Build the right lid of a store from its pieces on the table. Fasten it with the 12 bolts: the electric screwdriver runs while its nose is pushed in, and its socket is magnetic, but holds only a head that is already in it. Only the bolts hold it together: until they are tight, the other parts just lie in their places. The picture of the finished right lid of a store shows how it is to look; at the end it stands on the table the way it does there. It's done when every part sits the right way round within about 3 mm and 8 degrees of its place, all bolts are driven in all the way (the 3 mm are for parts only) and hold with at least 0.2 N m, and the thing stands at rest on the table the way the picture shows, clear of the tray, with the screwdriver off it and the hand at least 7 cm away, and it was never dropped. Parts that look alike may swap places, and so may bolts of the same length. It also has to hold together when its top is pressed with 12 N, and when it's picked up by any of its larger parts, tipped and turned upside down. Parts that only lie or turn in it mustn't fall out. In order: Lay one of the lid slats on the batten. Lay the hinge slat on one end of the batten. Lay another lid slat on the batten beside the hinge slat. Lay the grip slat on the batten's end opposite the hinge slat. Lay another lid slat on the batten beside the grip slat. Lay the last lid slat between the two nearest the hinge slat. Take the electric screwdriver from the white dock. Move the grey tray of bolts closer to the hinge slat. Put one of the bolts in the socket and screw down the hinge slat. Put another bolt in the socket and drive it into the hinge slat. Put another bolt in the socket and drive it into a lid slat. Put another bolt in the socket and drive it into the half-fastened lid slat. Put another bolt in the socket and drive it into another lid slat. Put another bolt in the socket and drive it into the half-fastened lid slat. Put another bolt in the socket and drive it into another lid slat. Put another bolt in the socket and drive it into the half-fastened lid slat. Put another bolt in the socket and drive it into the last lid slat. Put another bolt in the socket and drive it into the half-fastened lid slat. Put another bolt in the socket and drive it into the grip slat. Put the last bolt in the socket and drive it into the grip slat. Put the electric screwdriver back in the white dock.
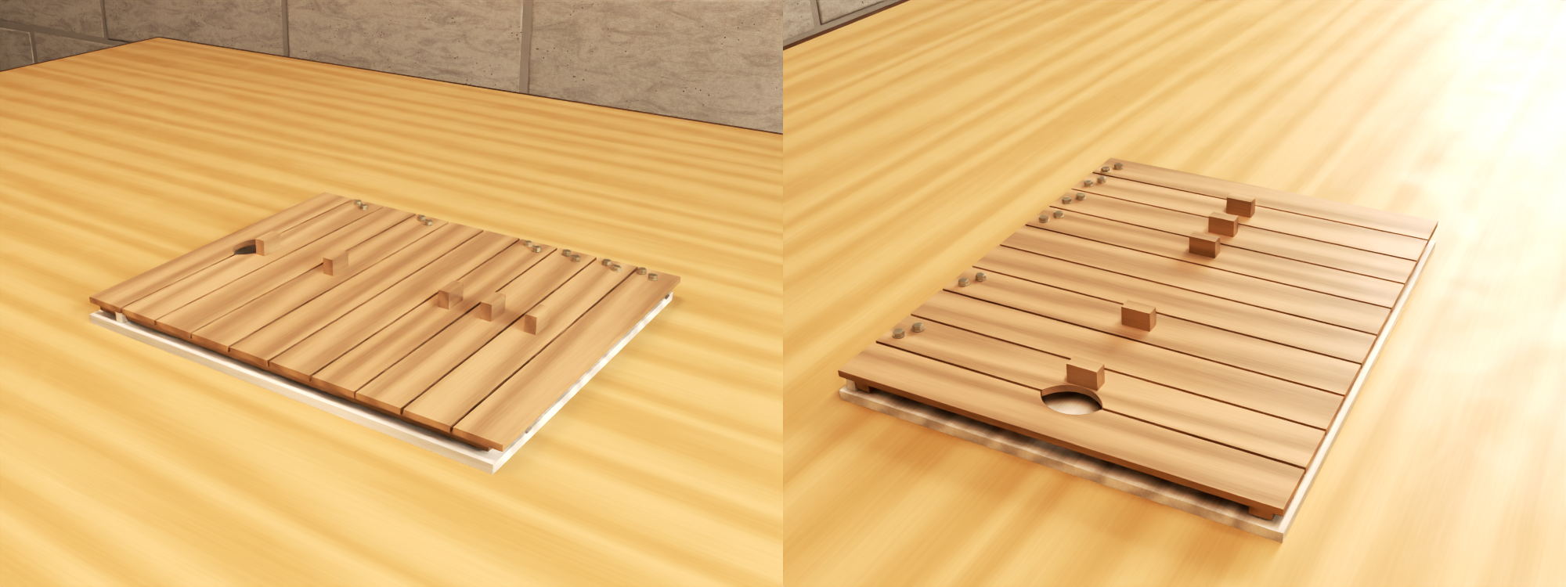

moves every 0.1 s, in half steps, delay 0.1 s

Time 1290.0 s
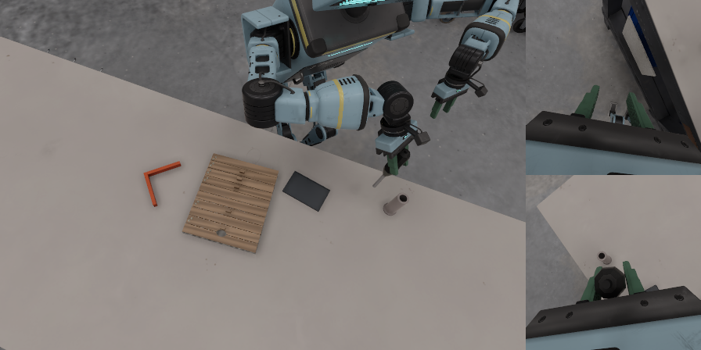C564 R610691349536584459425500434034e513654373 L671724422511597479411501455049e712664495

R580504474
R563520479
R542534484
R528544489
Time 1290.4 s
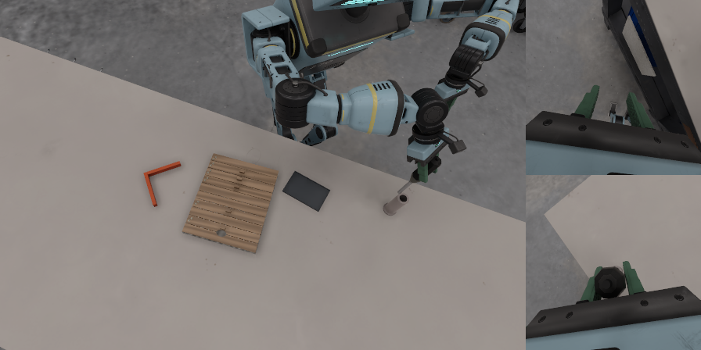C564 R628692343536584459425500434034e532655374 L672724422511597479411501455049e712664495

R515550493
R508552496
R503552499e501518496
R499552502
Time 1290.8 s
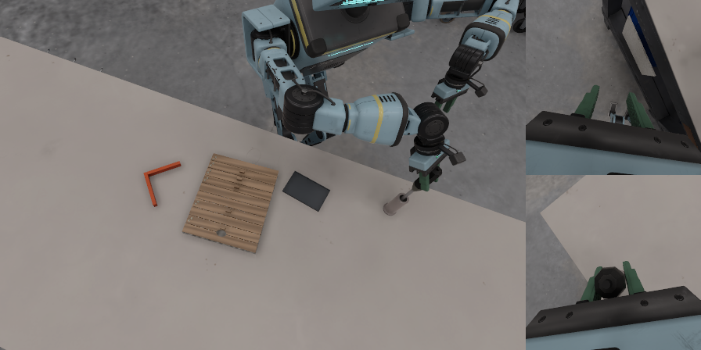C564 R632703342536584459425500434034e536661374 L672724422511597479411501455049e712664495

R499554502
R500548500
R497542501
R497528501
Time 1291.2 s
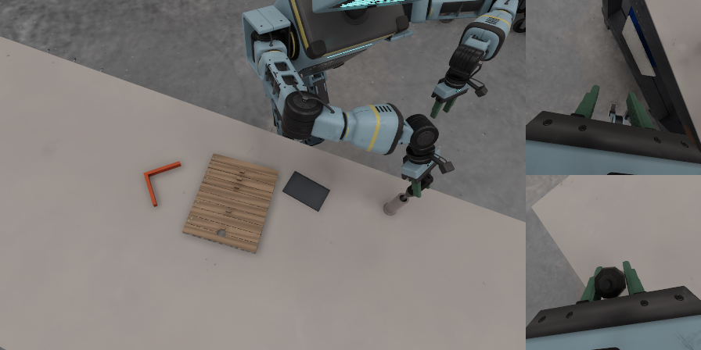C564 R632715342536584459425500434034e536666373 L672724422511597479411500455049e712665495

R497514501
R500506500
R500500500
hold
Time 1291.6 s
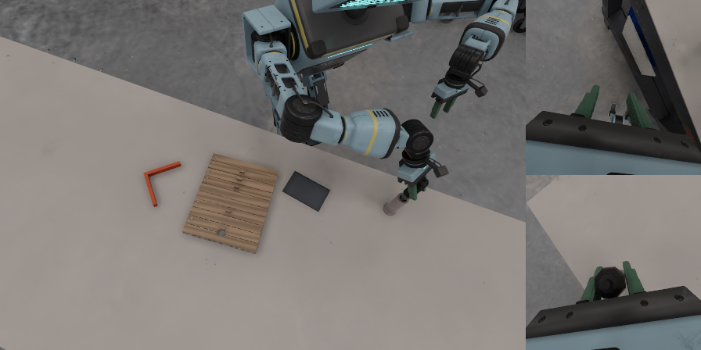C564 R632719342536584459425500434034e536668372 L672724422511597479411500455049e712665495

hold
hold
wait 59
R500500500502500501500
R500504500
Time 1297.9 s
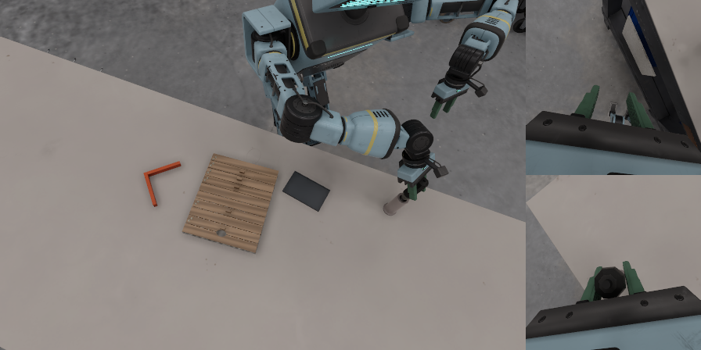C564 R632719342536584459425500434034e536668372 L672724422511597479411500455049e712665495

R500508500502500501500
R499510502
R499512502
R499512502
